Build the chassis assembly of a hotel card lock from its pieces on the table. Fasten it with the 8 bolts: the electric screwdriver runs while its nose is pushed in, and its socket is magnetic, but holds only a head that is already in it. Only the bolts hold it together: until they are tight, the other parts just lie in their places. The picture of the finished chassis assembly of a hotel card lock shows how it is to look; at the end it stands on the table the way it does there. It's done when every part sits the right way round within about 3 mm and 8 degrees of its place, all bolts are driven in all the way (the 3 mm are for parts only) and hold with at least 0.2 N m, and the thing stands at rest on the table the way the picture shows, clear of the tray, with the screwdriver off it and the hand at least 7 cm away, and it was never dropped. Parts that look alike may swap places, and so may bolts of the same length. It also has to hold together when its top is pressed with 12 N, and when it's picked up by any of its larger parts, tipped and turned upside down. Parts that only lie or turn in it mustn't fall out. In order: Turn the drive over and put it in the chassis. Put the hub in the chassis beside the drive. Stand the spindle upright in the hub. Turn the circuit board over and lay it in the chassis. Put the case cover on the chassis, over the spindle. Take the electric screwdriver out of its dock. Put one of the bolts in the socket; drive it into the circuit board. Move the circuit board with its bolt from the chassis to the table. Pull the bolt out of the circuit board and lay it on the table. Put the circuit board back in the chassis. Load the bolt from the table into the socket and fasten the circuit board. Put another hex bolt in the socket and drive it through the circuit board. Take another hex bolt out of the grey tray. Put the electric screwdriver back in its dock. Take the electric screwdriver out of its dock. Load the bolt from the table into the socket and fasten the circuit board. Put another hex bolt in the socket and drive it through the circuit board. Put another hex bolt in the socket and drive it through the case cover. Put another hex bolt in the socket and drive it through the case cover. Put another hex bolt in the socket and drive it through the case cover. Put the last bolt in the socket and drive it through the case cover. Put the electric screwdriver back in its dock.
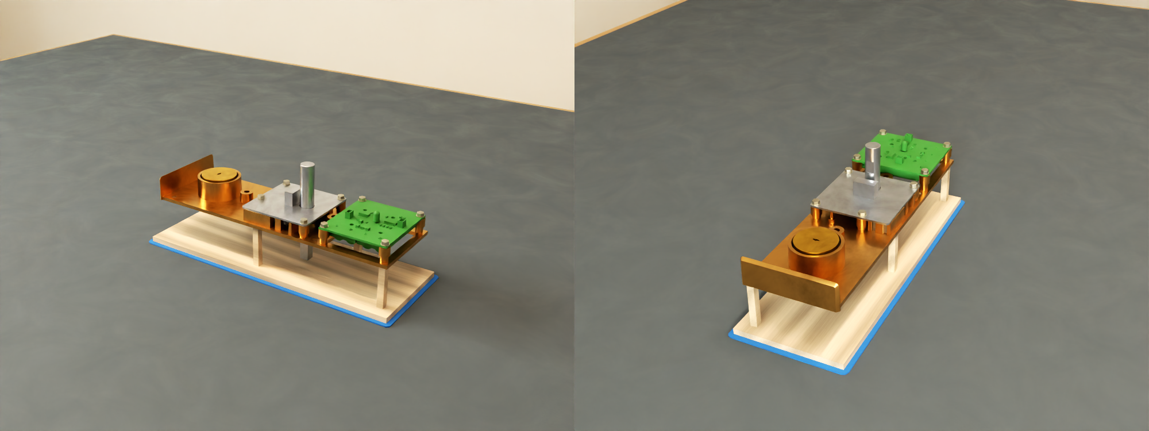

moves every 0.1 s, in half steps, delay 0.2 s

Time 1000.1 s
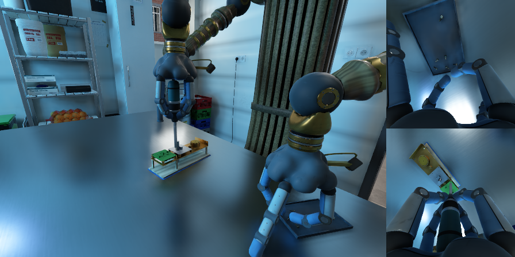C518 R485533390496600501440499420021t500479675i521500674m500520675r480499675e481483493 L556581334501600499567499426008t500514663i644500660m500486663r354500657e650466338

Rt501522485
Rt501522485
Rt501522485
Rt501522485
Rt501522485
Rt501522485
Rt501522485
Rt501522485m501470479
Rt501522485
Rt501522485
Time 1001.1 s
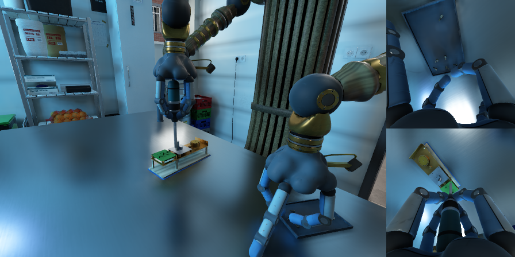C518 R485533390496600501440499420021t500479675i521500674m500520675r480499675e481483493 L556581334501600499567499426008t500514663i644500660m500486663r354500657e651466338

Rt501522485m500470479
Rt501522485
Rt501522485
Rt501522485
Rt501522485
Rt501522485
Rt501522485
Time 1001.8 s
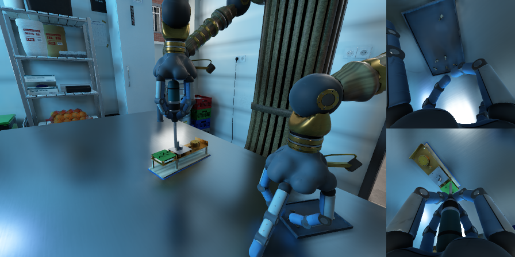C518 R485533390496600501440499420021t500479675i521500674m500520675r480499675e481483493 L556581334501600499567499426008t500514663i644500660m500486663r354500657e651466338

Rt501522485r529501479
Rt501522485
Rt501522485
Rt501522485
Rt501522485
Rt501522485
Rt501522485
Rt501522485
Rt501522485
Rt501522484
Rt501522484
Rt501522485
Rt501522485
Rt501522485
Rt501522485
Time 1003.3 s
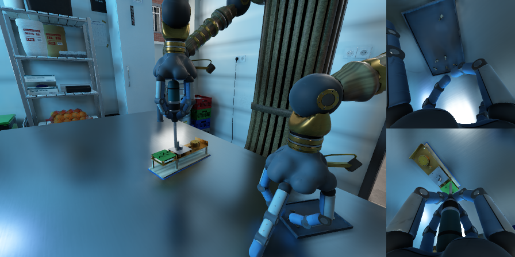C518 R485533390496600501440499420021t500479674i521500674m500520675r480499675e481483493 L556581334501600499567499426008t500514663i644500660m500486663r354500657e651466338

Rt501522485
Rt501522485
Rt501522485
Rt501522485
Rt501522485
Rt501522485
Rt501522485
Rt501522485
Rt501522485i472500480
Rt501522485
Rt501522485
Rt501522485
Rt501522485
Rt501522485
Rt501522485
Rt501522485r530500479
Rt501522485
Rt501522485
Rt501522485
Rt501522485
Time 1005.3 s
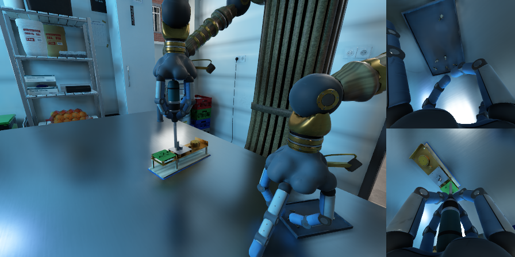C518 R485533390496600501440499420021t500479674i521500674m500520675r480499675e481483493 L556581334501600499567499426008t500514663i644500660m500486663r354500657e651466338

Rt501522485
Rt501522485
Rt501522485
Rt501522485
Rt501522485
Rt501522485
Rt501522485
Rt501522485
Rt501522485
Rt501522485
Rt501522485
R501500504t501522485
R499510504t501522485
R498520502t501522485
R500520502t501522485
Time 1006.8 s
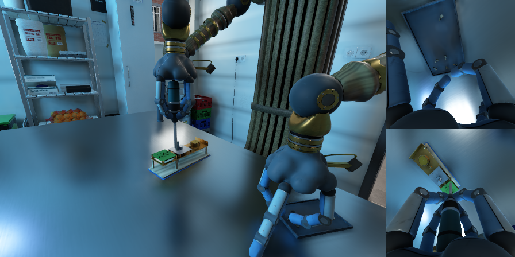C518 R484534390496600501440499420021t500479674i521500674m500520675r480499675e481484493 L556581334501600499567499426008t500514663i644500660m500486663r354500657e651466338

R500514502t501522485
R500506502t501522485
R501500504t501522485
R501498504t501522485
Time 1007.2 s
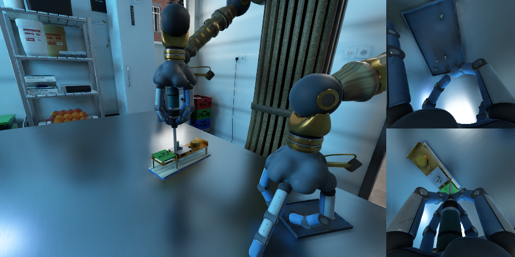C518 R484538390496600501440499420021t500479674i521500674m500520675r480499675e482485493 L556581334501600499567499426008t500514663i644500660m500486663r354500657e651466338

R501500504t501522485r530501479
R501500504t501522485
R501500504t501522485
Rt501522485
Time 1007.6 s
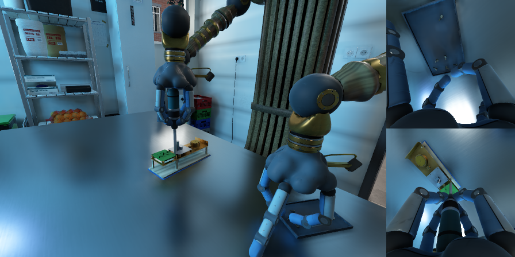C518 R484539390496600501440499420021t500479674i521500674m500520675r480499675e483485493 L556581334501600499567499426008t500514663i644500660m500486663r354500657e651466338

R501496504t501522485
Rt501522485
Rt501522485
Rt501522485
Rt501522485
Rt501522485
Rt501522485
Rt501522485
Rt501522485
Rt501522485
R500494502t501522485
Rt501522485
R501494504t501522485
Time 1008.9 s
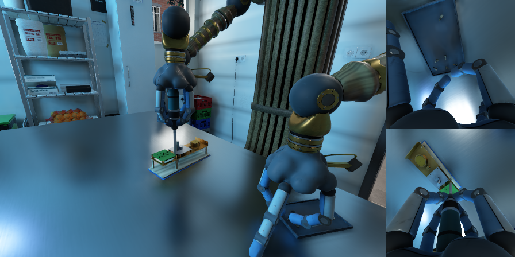C518 R484539390496600501440499420021t500479674i521500674m500520675r480499675e483486494 L556581334501600499567499426008t500514663i644500660m500486663r354500657e651466338

R503496506t501522485
R503496507t501522485
Rt501521485
R501496504t501521485i471499480
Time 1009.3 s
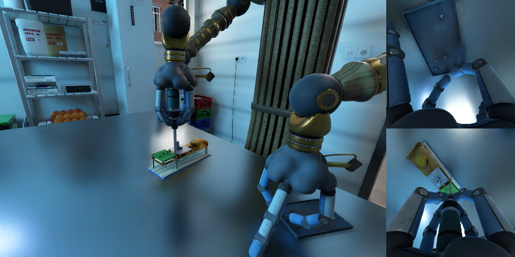C518 R485539390496600501440498420021t500480674i521500674m500520675r480499675e483486494 L556581334501600499567499426008t500514663i644500660m500486663r354500657e651466338

R498496500t501521485
R498498500t501521486
Rt501521486
Rt501521486
